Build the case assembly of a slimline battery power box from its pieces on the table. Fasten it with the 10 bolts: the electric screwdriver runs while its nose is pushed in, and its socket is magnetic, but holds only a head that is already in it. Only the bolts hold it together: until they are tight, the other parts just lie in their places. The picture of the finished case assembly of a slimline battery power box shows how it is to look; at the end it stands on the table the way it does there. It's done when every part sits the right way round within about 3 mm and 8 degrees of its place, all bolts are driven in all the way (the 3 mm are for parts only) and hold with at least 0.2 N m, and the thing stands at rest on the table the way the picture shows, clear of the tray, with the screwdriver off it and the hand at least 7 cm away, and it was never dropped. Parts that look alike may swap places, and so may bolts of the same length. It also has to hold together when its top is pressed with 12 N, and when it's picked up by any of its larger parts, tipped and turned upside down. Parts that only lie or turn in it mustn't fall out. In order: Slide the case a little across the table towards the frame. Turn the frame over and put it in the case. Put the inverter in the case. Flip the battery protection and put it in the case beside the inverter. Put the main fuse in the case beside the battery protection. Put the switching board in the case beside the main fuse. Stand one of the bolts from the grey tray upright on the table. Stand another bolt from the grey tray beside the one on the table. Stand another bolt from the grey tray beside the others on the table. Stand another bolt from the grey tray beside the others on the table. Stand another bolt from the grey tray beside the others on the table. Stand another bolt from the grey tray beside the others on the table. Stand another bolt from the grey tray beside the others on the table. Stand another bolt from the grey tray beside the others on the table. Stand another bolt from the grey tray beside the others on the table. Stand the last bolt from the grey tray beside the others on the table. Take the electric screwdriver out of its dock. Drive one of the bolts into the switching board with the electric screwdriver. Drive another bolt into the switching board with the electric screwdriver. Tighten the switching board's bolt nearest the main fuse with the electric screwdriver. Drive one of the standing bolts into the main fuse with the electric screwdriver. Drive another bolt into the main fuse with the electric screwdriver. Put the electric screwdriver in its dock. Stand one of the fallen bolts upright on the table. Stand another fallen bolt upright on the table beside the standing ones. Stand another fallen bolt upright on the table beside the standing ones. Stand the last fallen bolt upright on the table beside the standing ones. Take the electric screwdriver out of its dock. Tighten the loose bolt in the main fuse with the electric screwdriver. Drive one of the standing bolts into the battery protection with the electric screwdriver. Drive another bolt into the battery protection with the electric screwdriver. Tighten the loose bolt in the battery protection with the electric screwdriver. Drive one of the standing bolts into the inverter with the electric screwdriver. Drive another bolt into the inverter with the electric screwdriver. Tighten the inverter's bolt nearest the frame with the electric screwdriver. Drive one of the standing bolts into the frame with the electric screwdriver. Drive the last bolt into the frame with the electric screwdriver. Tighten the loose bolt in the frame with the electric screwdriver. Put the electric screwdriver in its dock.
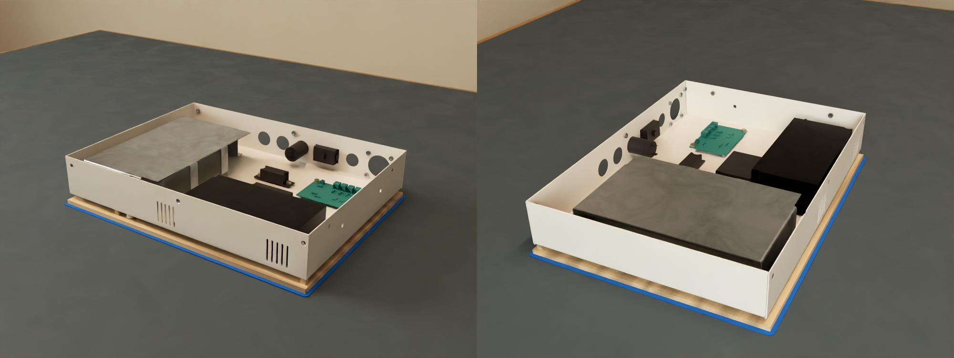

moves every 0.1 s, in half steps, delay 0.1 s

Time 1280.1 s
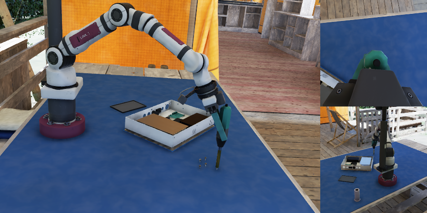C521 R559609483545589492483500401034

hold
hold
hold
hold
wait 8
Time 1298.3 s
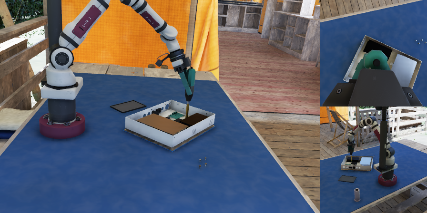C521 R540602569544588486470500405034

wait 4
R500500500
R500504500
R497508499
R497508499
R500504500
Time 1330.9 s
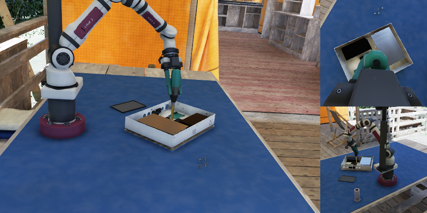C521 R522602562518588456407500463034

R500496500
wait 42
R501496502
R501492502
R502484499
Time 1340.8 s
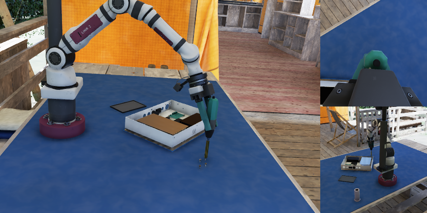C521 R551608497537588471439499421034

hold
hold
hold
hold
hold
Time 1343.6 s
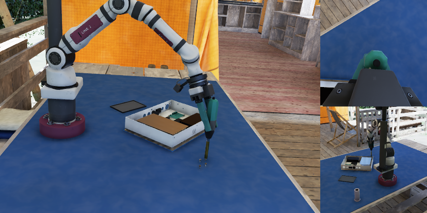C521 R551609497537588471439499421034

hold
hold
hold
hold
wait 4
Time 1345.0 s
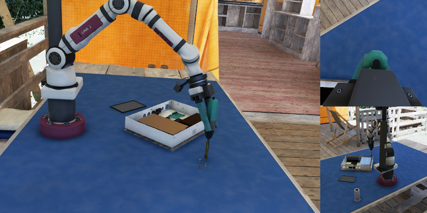C521 R551609497537588471439499421034

hold
hold
hold
hold
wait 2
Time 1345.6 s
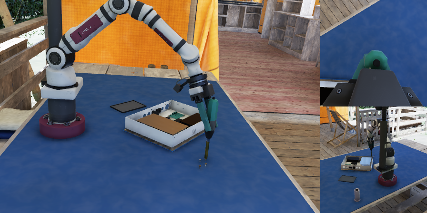C521 R551609497537588471439499421034

hold
hold
hold
hold
hold
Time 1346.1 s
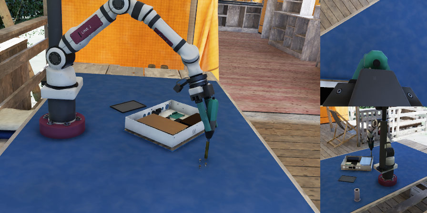C521 R551609497537588471439499421034

hold
hold
hold
hold
hold
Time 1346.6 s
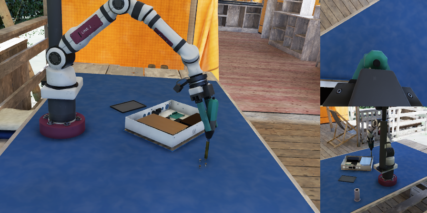C521 R551609497537588471439499421034

hold
hold
hold
hold
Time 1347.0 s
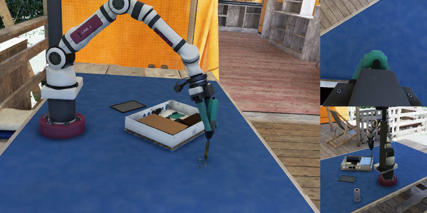C521 R551609497537588471439499421034

hold
hold
hold
hold
hold
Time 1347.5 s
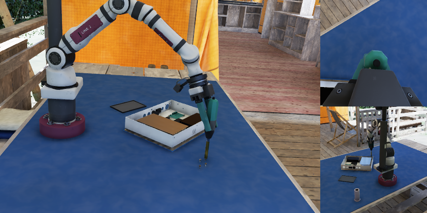C521 R551609497537588471439499421034

hold
hold
hold
hold
hold
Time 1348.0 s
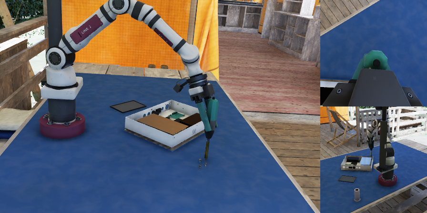C521 R551609497537588471439499421034

hold
hold
hold
hold
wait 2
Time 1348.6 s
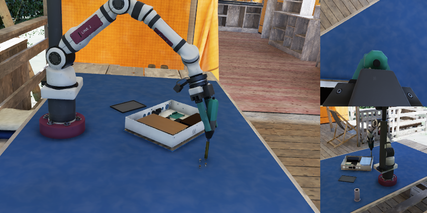C521 R551609497537588471439499421034

R498494501
R498488501
R500482500
R501476502
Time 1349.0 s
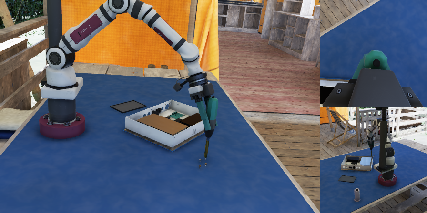C521 R551607497537588471439499421034

R499466512
R496456527500496500500
R490454550500492500500
R484456574500490500500
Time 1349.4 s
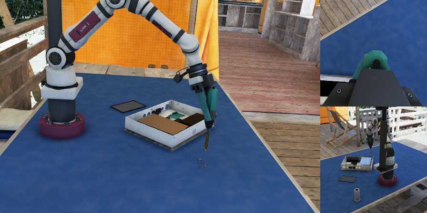C521 R550600501537588472440499420034

R478462588500488500500
R472468594501486502500
R468474594501486502500
R465478593503486501500
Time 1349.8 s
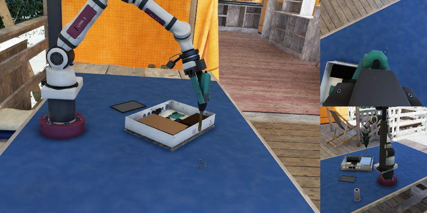C521 R544591522540588475449499414034

R460484591503484501500
R455492591501484502500
R450506589501484502500
R450520582501484502500
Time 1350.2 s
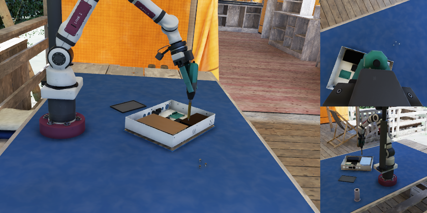C521 R536589540543588479458499409034

R464540557501490502500
R479554533501494502500
R490548514
R496532505
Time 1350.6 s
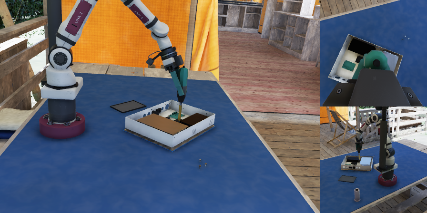C521 R530600551544588483465499406034

R498514501
hold
hold
hold
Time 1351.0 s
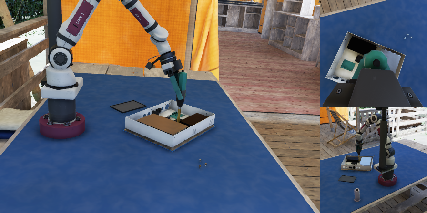C521 R530602551544588483465499406034

hold
hold
hold
hold
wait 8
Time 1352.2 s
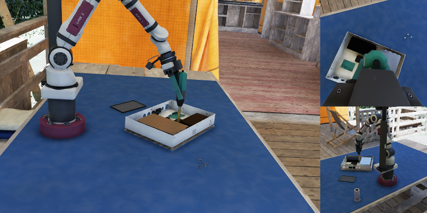C521 R530602551544588483465499406034

hold
hold
hold
hold
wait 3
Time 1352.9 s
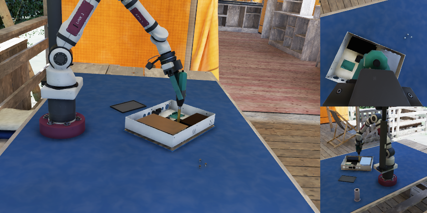C521 R530602551544588483465499406034

hold
hold
hold
hold
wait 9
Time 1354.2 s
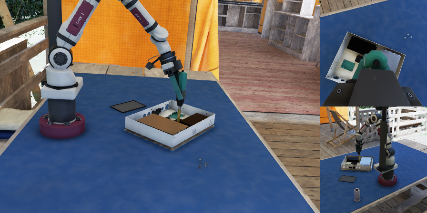C521 R530602551544588483465499406034

hold
hold
hold
hold
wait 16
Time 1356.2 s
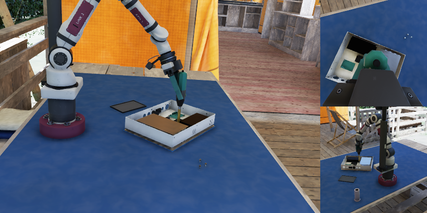C521 R530602551544588483465499406034

hold
hold
hold
hold
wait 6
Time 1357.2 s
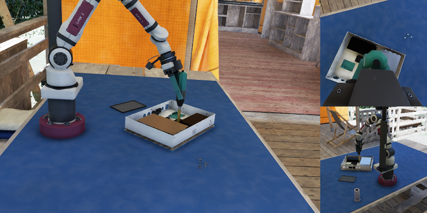C521 R530602551544588483465499406034

hold
hold
hold
hold
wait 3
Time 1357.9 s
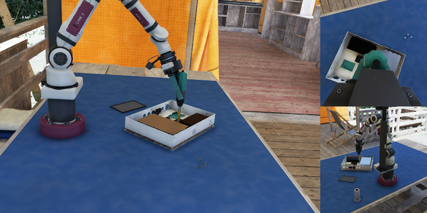C521 R530602551544588483465499406034

hold
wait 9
R504506500
R510516502
R510512502
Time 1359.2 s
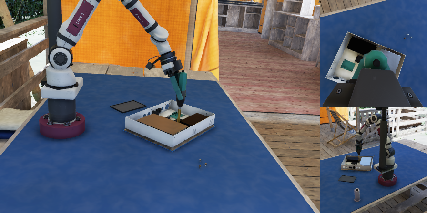C521 R530602551543588483465499406034

hold
hold
R498498501
hold
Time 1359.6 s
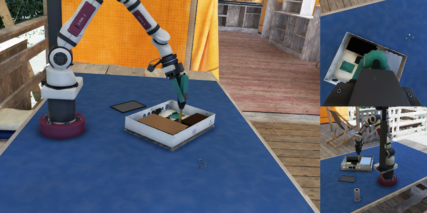C521 R531604551544588483465499406034

hold
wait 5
R500500500
R500502500
R500502500
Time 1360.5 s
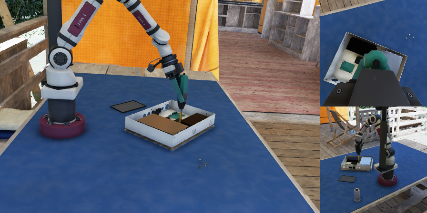C521 R531605551544588483465499406034

hold
R500500500
hold
hold
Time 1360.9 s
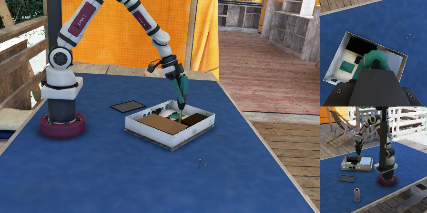C521 R531605551543588483465499406034

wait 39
R498498501
R498500501
R499500503
R500500504
hold
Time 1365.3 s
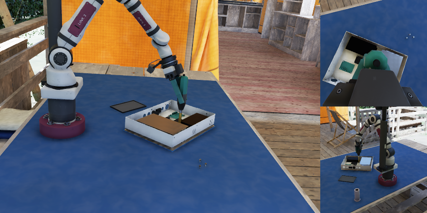C521 R531605551544588482465499406034

hold
R501500502
hold
hold
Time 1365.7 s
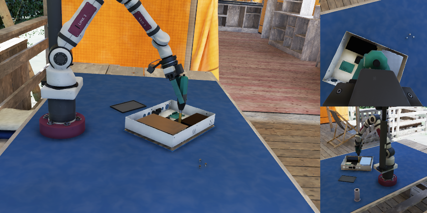C521 R531606551543588482465498406034

hold
R500500500
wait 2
R502500499
hold
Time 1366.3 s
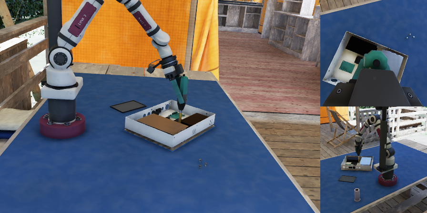C521 R531606551543588482465499406034

hold
R500500500
hold
hold
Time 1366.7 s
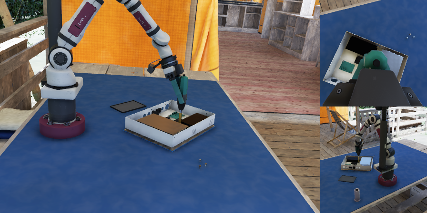C521 R531606551543588483465499406034

hold
hold
hold
R500498500
hold
R501500502
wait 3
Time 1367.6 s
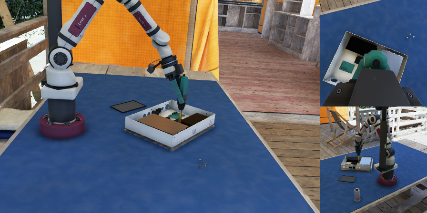C521 R531606551543588482465499406034

R500500500
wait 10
R500498500
hold
R501498502
hold
R499500503
hold
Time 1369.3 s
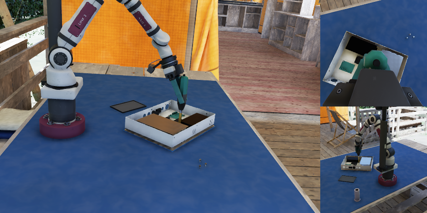C521 R531606551543588482465499406034

R497500499
hold
R499500498
R501500497
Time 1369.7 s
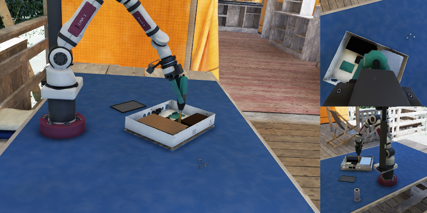C521 R531606551544588483465500406034

R503500496
R504500498
R503500501
hold
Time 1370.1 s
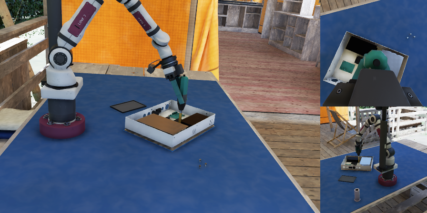C521 R531606551543589484465500406034

R501500502
R498500501
hold
hold
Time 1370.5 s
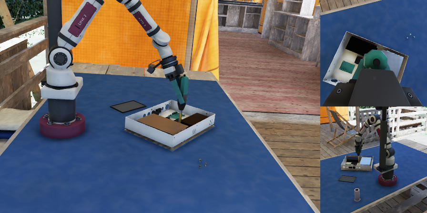C521 R531606551544588483465499406034

hold
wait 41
R500502500
R502504499
R502506499
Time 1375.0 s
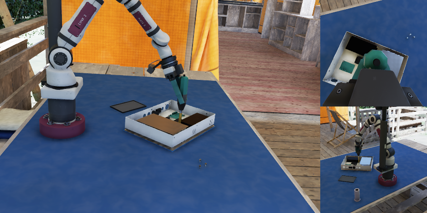C521 R531606551544588483465499406034

hold
R500504500
hold
hold
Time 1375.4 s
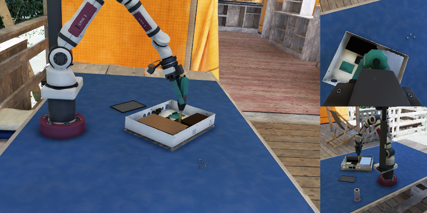C521 R531606551544588483465499406034

hold
R499506498
hold
hold
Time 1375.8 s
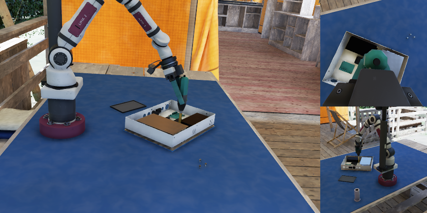C521 R531606551544588483465499406034

hold
hold
hold
hold
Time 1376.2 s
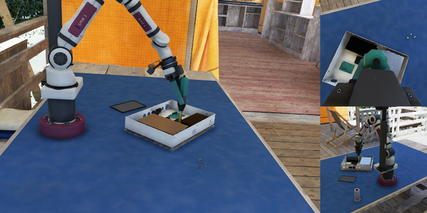C521 R531607551544588483465500406034

R500502500
R500500500
R500498500
R500498500
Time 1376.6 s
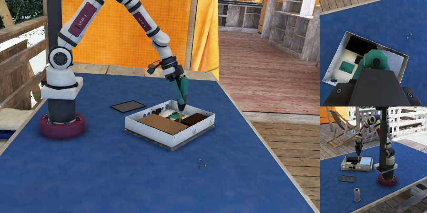C521 R531606551544588483465499406034

hold
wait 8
R499502498
R499506498
R500508500
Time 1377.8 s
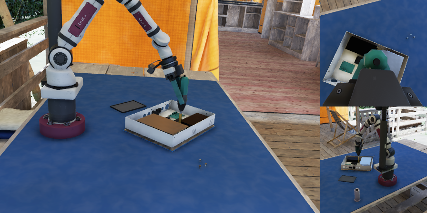C521 R531606551544588483465499406034

R500506500
hold
hold
hold
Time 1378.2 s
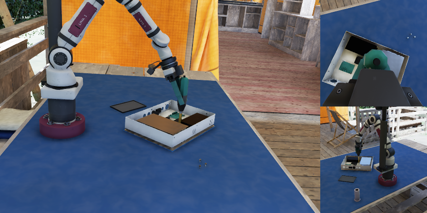C521 R531607551544588483465499406034

hold
hold
hold
R500502500
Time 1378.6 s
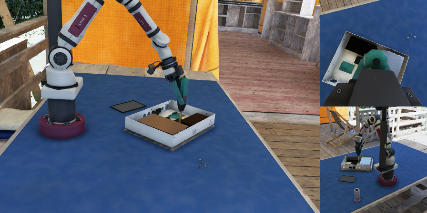C521 R531607551544588483465499406034

R500500500
R500498500
R497496499
R498496501
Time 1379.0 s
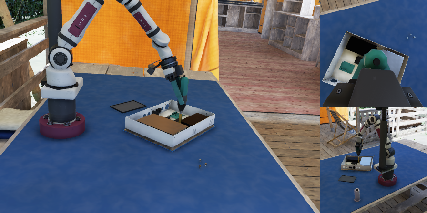C521 R531606551544588483465499406034

R500494500
R500492500
R500490500
R499488503
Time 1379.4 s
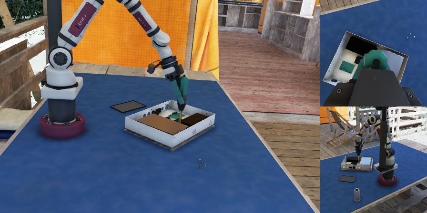C521 R531606551544588483465499406034

R499484503
R498484501
R500484500
R500488500
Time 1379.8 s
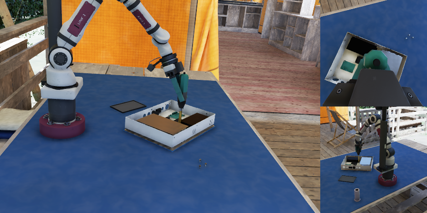C521 R531603551544588483465499406034

R500492500
R500494500
hold
hold
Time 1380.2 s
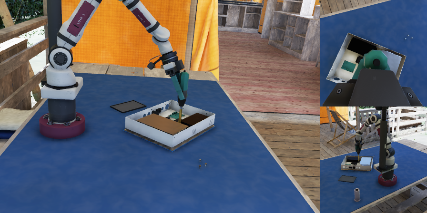C521 R531602551543588483465499406034

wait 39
R499494498
R497484499
R496474497
R495464496
